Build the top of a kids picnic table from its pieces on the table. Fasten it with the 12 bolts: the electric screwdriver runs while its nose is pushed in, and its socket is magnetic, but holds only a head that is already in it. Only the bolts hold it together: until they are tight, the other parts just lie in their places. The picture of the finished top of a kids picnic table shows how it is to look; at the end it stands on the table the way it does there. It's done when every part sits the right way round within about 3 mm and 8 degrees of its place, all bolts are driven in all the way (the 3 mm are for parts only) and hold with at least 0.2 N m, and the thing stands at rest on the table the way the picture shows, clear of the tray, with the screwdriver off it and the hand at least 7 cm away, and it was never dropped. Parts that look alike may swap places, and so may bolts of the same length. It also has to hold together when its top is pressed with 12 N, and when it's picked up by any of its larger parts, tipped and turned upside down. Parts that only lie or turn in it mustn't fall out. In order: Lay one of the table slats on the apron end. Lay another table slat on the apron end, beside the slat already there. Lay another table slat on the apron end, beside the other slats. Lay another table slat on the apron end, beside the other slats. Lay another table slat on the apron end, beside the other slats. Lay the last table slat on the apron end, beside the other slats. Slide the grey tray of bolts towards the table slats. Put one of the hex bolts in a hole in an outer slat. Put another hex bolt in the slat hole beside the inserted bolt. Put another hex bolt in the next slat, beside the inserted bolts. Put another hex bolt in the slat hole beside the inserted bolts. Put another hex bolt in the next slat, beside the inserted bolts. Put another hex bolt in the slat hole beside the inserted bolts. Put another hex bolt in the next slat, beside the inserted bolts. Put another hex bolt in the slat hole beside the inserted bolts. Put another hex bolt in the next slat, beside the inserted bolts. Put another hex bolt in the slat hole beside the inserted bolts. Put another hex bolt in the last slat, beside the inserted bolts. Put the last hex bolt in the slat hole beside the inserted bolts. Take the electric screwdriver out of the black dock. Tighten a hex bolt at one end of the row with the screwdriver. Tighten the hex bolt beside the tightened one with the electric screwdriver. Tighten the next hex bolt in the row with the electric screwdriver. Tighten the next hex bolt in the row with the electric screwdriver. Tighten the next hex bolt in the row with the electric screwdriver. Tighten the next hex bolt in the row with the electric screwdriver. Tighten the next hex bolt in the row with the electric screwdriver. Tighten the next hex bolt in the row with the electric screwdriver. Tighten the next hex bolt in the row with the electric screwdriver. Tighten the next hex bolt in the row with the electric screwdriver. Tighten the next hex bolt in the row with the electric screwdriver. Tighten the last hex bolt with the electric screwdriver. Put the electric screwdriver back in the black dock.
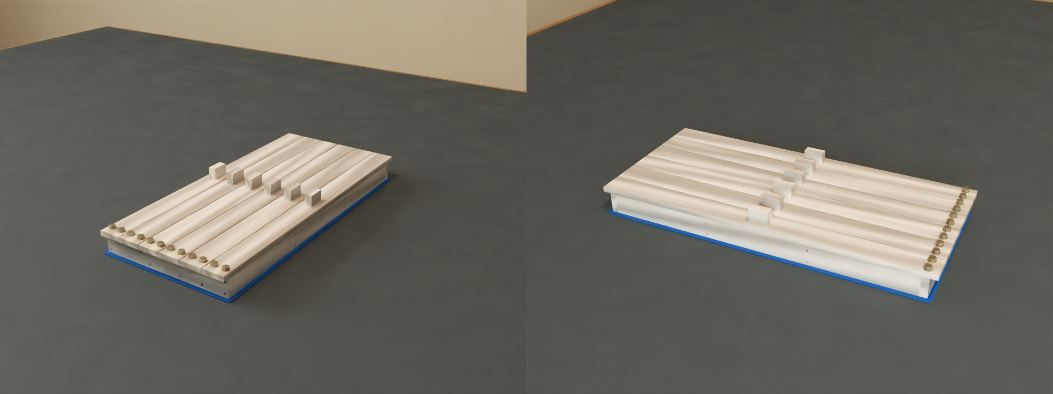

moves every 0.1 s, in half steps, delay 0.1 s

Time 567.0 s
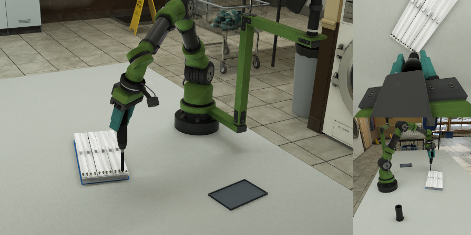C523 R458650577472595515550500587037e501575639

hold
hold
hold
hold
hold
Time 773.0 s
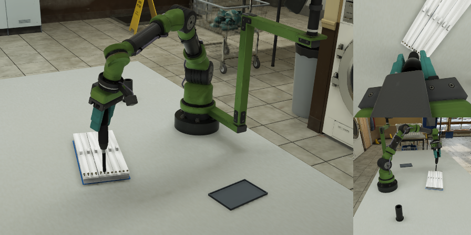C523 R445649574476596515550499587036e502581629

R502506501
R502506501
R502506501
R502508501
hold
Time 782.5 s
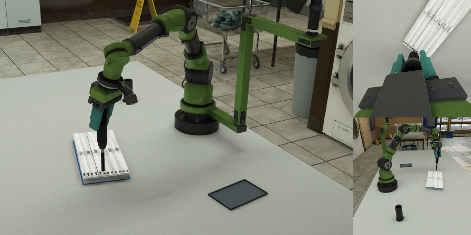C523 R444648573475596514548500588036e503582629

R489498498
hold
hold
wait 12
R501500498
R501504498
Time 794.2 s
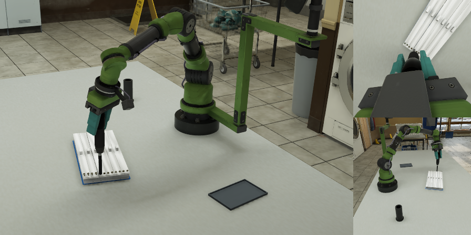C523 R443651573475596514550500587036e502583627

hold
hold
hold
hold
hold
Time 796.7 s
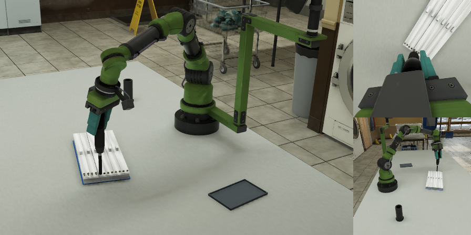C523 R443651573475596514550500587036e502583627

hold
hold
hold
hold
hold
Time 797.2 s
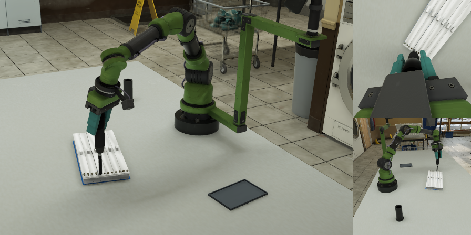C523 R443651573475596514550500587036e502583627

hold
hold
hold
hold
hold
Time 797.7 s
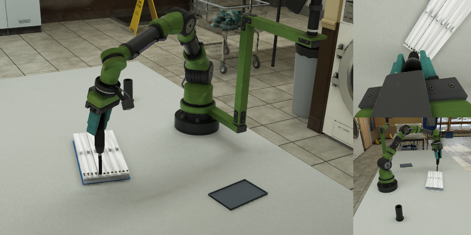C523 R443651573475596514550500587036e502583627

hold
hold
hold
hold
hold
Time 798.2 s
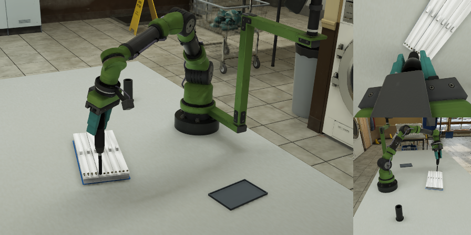C523 R443651573475596514550500587036e502583627

hold
hold
hold
hold
hold
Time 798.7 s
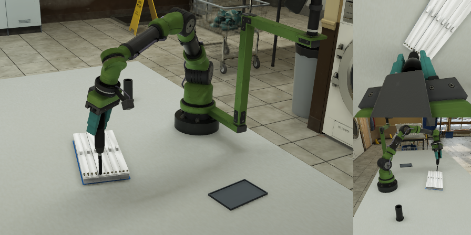C523 R443651573475596514550500587036e502583627

hold
hold
R500502500501494498500
R500496500500488500500
R500492500500492500500
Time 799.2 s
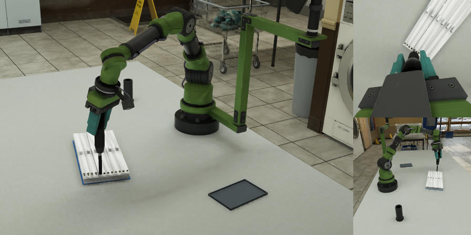C523 R443651573475596514547500588036e502583628

R500490500
R500486500501502498500
R497484501500504500500
R491490499500504500500
R489492495500506500500
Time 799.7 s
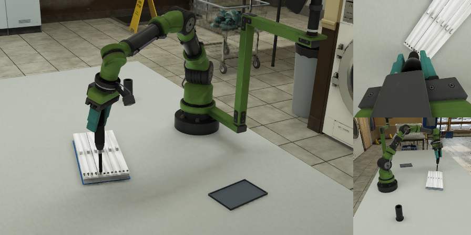C523 R442648573474596514547500588036e501583628

R486496496500506500500
R486498496500504500500
hold
R498498499
hold
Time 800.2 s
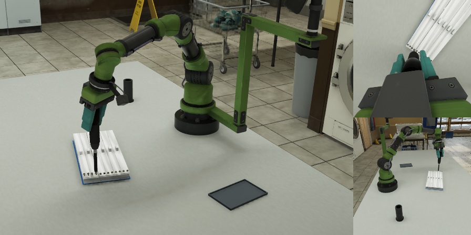C523 R439648572475596515550499587036e499586626

hold
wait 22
R500502500
R500504500
R502504501
R502502501
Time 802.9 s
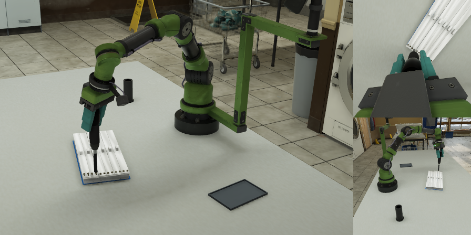C523 R439648572475596515550499587036e499585626

R501502498
hold
hold
hold
hold
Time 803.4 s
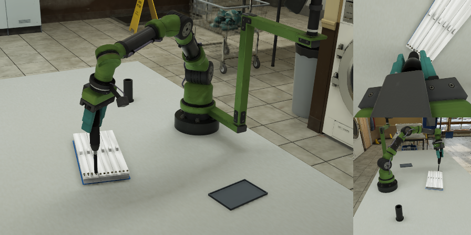C523 R440649572475596515550499587036e500586626

hold
hold
hold
hold
hold
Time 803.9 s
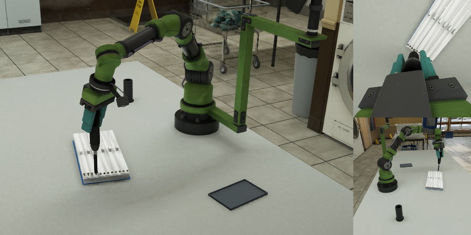C523 R440649572475596515550500587036e500586626

R502500501
hold
R503500502
R503500502
R503500502
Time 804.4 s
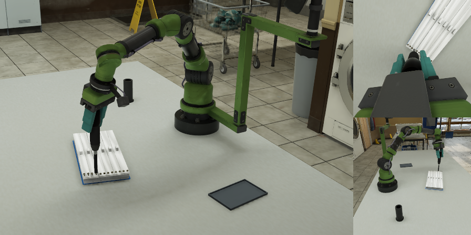C523 R440649572475596514550500587036e500585626

hold
hold
hold
R498502499
R498504499
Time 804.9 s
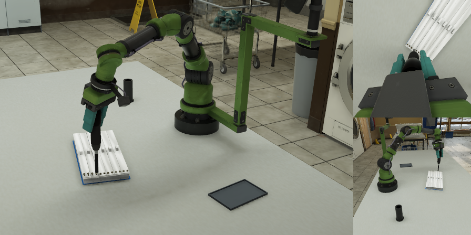C523 R440649572475596515550500587036e500585626

R501506503
R502508504
R502510504
R501510503
R501510503
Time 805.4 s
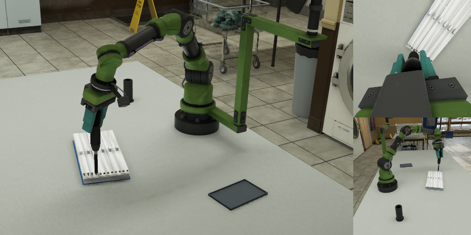C523 R440649572475596514550501587036e500585627

hold
hold
hold
hold
hold
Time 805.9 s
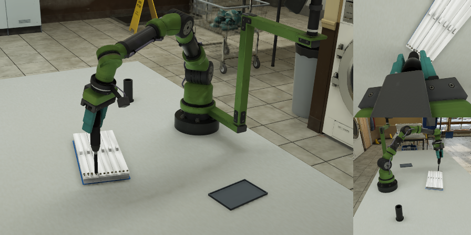C523 R440649572475596514550501587036e500585627

hold
hold
hold
hold
hold
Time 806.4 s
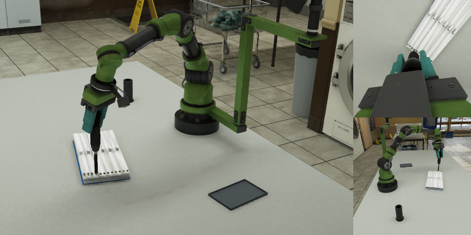C523 R440649572475596514550501587036e500585627

hold
hold
hold
hold
hold
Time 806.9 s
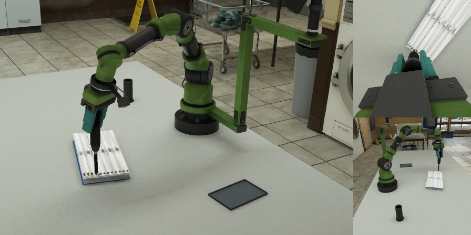C523 R440649572475596514550501587036e500585627

hold
hold
hold
hold
R502506501
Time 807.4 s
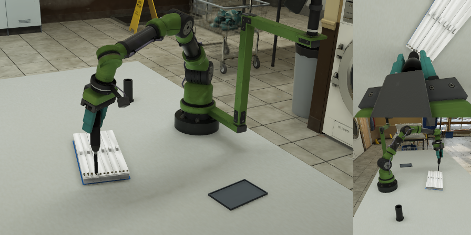C523 R440649572475596514550501587036e500585627

R500500500
R498496499
R500498500
hold
R502500504
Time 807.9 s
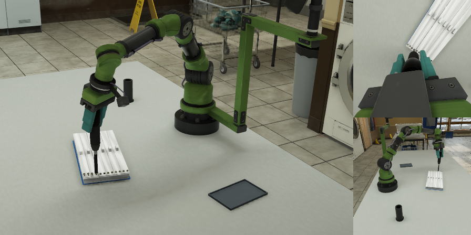C523 R440649572475596515550500587036e500585626

R502500504
hold
hold
R500500500
hold
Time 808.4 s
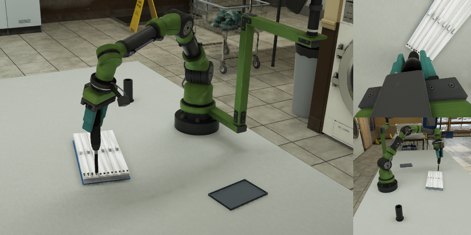C523 R440649572475596514550500587036e500585626

R500504500
R502508501
R501510503
R502510504
hold
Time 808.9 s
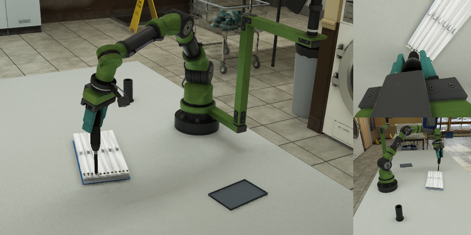C523 R440649572475596514550501587036e500585627

R502510501
hold
hold
hold
hold
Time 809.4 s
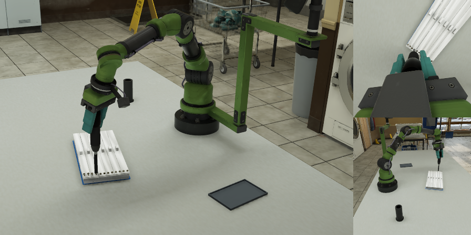C523 R440650572474596514550501587036e500585626

hold
hold
hold
hold
hold
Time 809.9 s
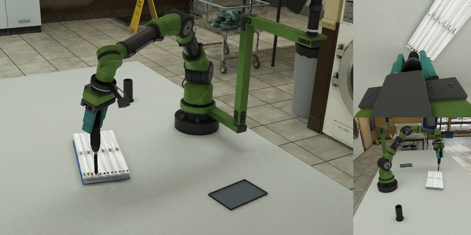C523 R440650572474596514550501587036e500585626

hold
hold
hold
hold
hold
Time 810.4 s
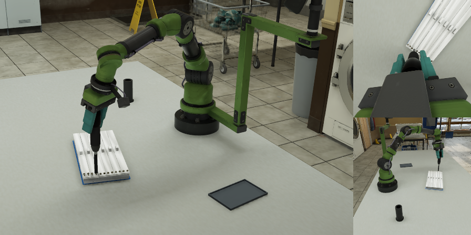C523 R440650572474596514550501587036e500585626

hold
hold
hold
hold
hold
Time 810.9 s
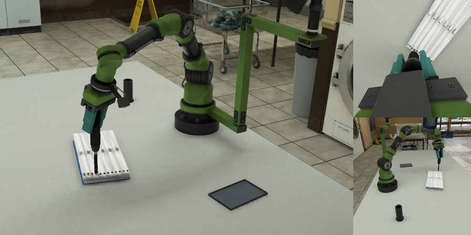C523 R440650572474596514550501587036e500585626

hold
hold
hold
hold
hold
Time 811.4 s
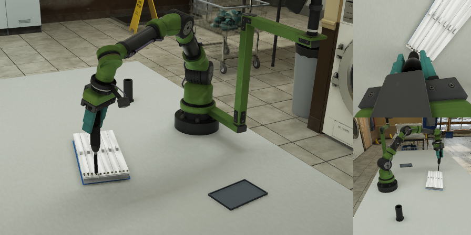C523 R440650572474596514550501587036e500585626

hold
hold
hold
hold
hold
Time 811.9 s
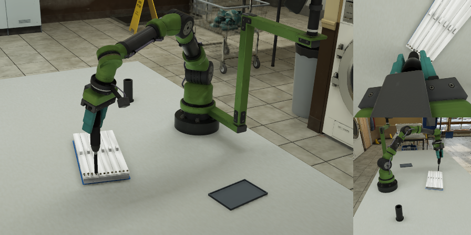C523 R440650572474596514550501587036e500585626

hold
hold
hold
hold
hold
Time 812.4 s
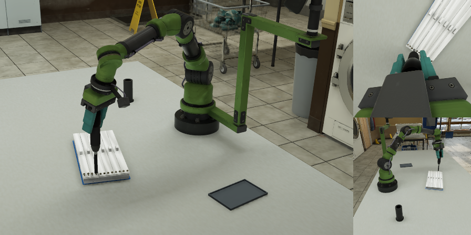C523 R440650572474596514550501587036e500585626

hold
hold
hold
hold
hold
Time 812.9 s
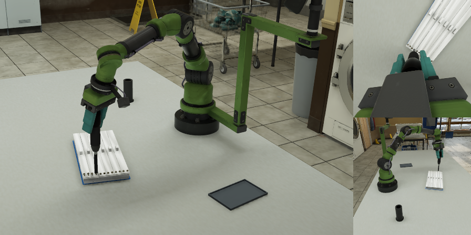C523 R440650572474596514550501587036e500585626

hold
hold
hold
hold
hold
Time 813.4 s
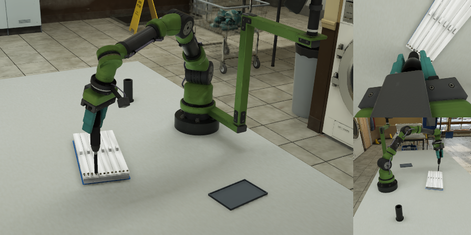C523 R440650572474596514550501587036e500585626

hold
R501504503
R500500500
R500498500
R500498500
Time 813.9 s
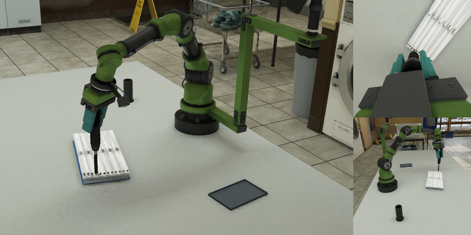C523 R440649572475596514550500587036e500585626

R498496499
R498492499
R494492498
R488492497
R474494493
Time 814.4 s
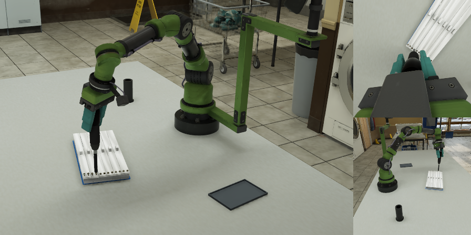C523 R439648572475596515550499587036e499586626

R462498490
R459500490
R463502491
R474504493
R486504496
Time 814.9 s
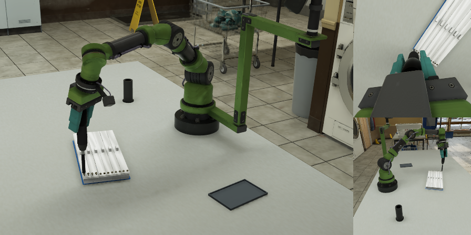C523 R429648569475596515550499587036e491595621

hold
hold
hold
hold
hold
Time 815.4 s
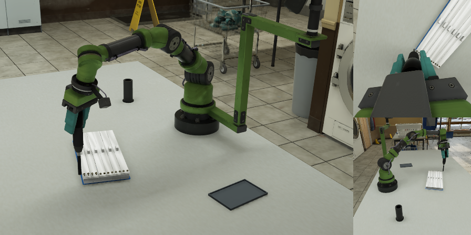C523 R428649569475596515550499587036e491595621

hold
hold
hold
hold
hold
